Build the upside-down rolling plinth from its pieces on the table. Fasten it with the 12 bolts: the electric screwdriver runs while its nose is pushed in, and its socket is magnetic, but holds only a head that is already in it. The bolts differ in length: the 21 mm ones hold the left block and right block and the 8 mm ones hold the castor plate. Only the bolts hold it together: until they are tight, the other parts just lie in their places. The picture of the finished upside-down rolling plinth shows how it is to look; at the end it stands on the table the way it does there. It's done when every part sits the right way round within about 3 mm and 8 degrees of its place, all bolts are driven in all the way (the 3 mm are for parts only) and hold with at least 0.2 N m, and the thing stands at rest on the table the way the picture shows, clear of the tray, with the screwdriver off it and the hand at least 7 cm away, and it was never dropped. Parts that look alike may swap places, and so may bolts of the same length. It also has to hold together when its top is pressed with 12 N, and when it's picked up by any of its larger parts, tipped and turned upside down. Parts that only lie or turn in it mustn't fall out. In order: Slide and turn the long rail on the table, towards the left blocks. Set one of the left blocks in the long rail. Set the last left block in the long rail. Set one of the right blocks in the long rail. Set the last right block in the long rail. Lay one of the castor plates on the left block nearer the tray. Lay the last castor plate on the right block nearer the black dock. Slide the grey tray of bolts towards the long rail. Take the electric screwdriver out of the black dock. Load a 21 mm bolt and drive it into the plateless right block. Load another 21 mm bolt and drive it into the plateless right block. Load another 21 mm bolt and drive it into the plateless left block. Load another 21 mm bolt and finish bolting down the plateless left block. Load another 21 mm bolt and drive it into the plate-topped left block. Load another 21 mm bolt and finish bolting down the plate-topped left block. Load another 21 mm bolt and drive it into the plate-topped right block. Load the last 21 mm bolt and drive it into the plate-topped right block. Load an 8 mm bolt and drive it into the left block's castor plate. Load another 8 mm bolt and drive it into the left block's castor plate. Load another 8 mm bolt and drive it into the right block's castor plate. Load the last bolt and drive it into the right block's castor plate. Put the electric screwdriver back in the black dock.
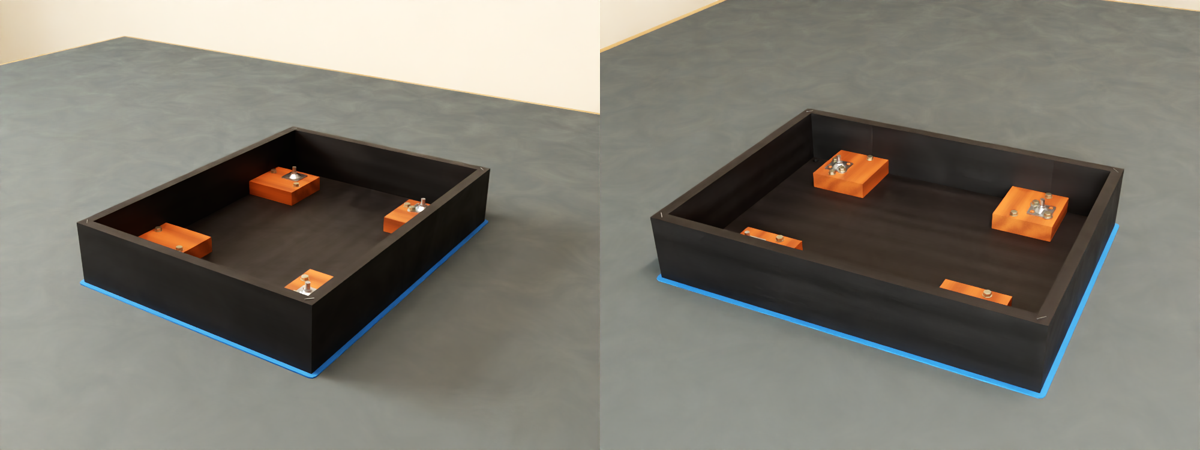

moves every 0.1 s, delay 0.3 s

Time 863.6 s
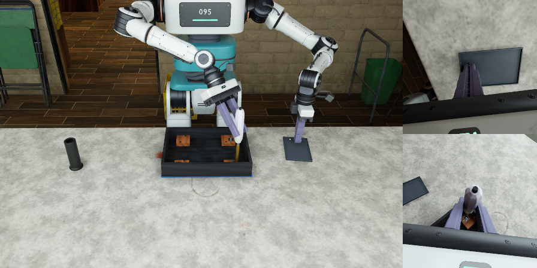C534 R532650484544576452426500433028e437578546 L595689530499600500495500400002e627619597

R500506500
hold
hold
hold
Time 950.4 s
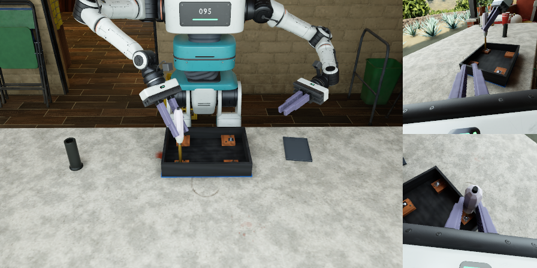C534 R484650484544576452427500432028e399571560 L572649520423527443440499580014e632619632

R500506500
hold
hold
R499506500
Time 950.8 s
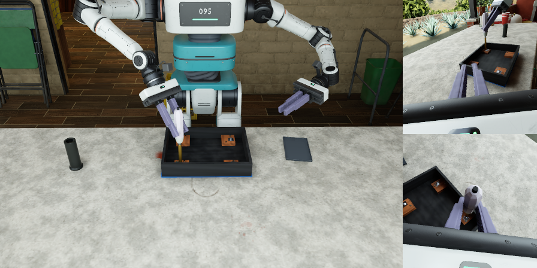C534 R483650484544576452427500432028e399571560 L572649520423527443440499580014e632619632

hold
hold
hold
R499506501
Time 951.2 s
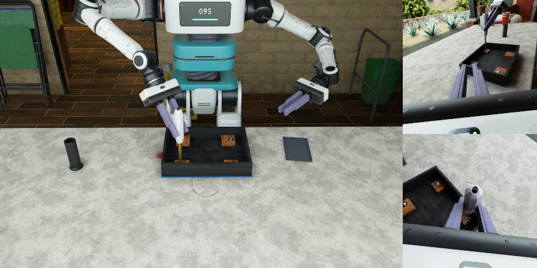C534 R484650484544576452427500432028e399571560 L572649520423527443440499580014e632619632

hold
R499506500
hold
R500506500
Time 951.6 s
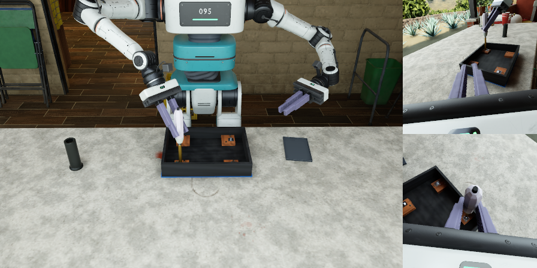C534 R483651484544576452427500432028e399571560 L572649520423527443440499580014e632619632

hold
hold
R499506500
hold
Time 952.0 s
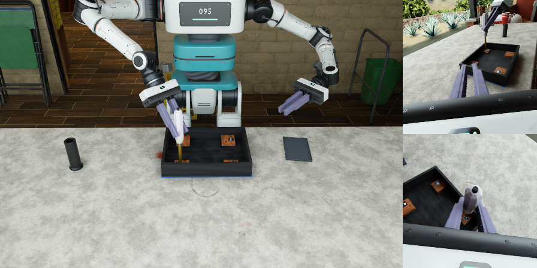C534 R483651484544576452427500432028e399572560 L572649520423527443440499580014e632619632

hold
R499506500
hold
hold
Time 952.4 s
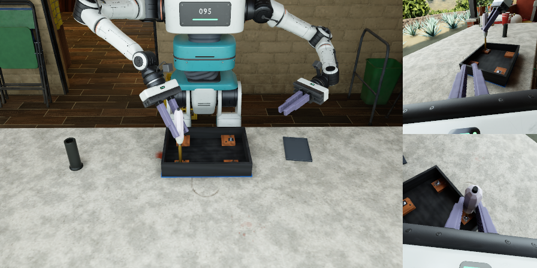C534 R484651484544576453427500431028e399572560 L572649520423527443440499580014e632619632

hold
hold
hold
hold
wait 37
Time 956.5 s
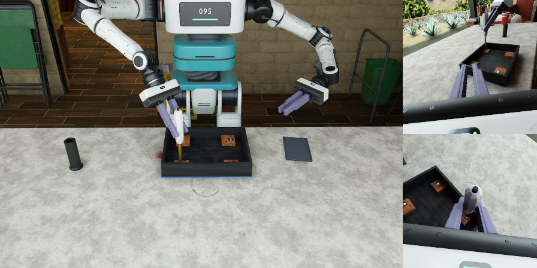C534 R483651484544576452427500432028e399572560 L572649520423527443440499580014e632619632

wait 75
R499502500
R500494500
R496483501501502501500
R491469501501503501500
R479468502502507501500
R462479501503512501500
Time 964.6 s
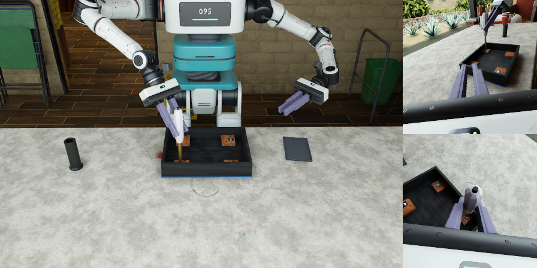C534 R483650484544576453427500432028e399571560 L572650520423527443440499580014e632619633

R452487501503515501500e481489521
R449489502503517501500
R449489503502517502500
R449489502502517502500
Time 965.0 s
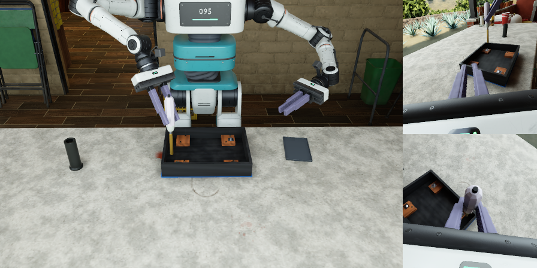C534 R474638484537578450419501441028e394566566 L573650520423527443440499580014e632619632

R450489502502518501500
R450489502501518501500e484506519
R449489502500517501500
R449490502500517501500
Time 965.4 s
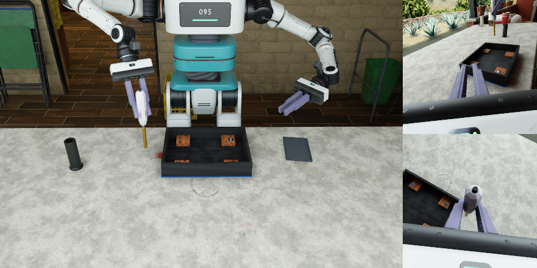C534 R448633485520581445406501467028e383563578 L572650520423527443440499580014e632619633

R450489502499518501500
R450489503499518501500
R450489503498517501500
R449489503497517501500
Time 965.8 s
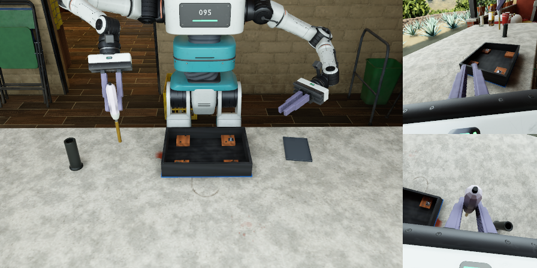C534 R428629485506581442400500490028e378565584 L572650520423527443440499580014e633619633

R451489502497517501500
R455489502497516501500
R462492502497513501500
R471497503497509500500
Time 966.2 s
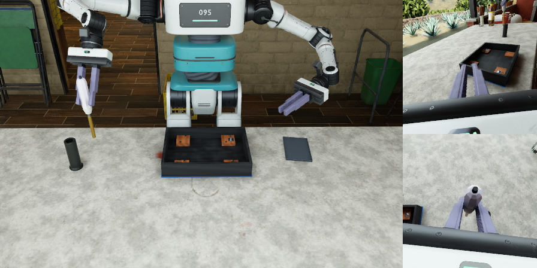C534 R402624487487579440402500521028e373569593 L572650520423527443440499580014e633619633

R482501502498506500500
R492505501
R499507500
R501506500
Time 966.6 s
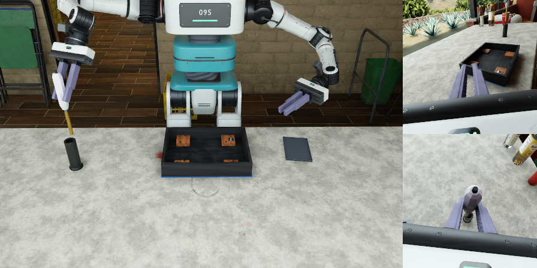C534 R387622488477577440407501537028e371571597 L572650520423527443440499580014e633619633

hold
R500500500
hold
hold
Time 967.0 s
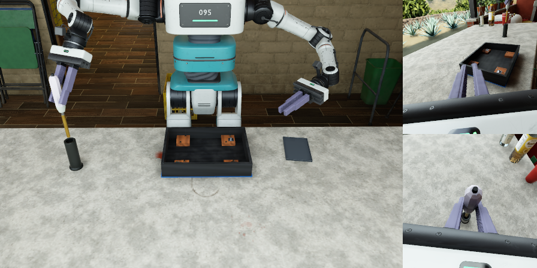C534 R386624488475577441408500539028e371572597 L572650520423527443440499580014e633619633

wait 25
R500505501
R501514501
R501525501
R500533501
R500538501
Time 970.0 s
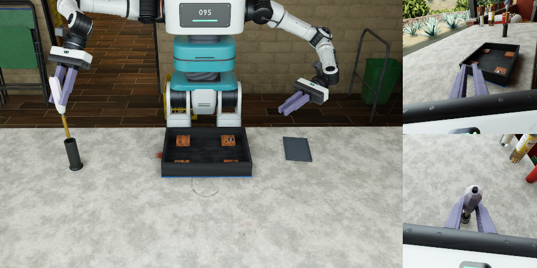C534 R386625488475577441408500539028e370572597 L572650520423527443440499580014e633619633

R501539500
R501534499
R501526500
R501517501
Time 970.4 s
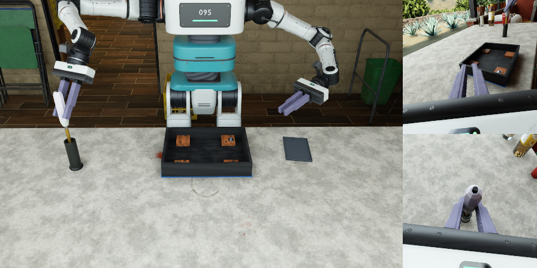C534 R386639488475577441408500539028e370576595 L572650520423527443440499580014e633619633

R500509501
R500505500
R500504500
R500504501
